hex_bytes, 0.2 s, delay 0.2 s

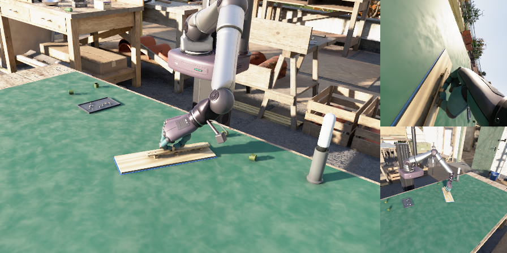R -31 578 998, -22 87 44, -91 -2 -41, 0, tips 18 36 106, 19 53 108, 6 44 69, -10 41 60, -22 41 55. Base. Camera 604, 2 44 90, 100 -5 0

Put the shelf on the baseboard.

8047FA80C800800800FE77FB7EF80F7F5808813800800800800800800800800800800800800
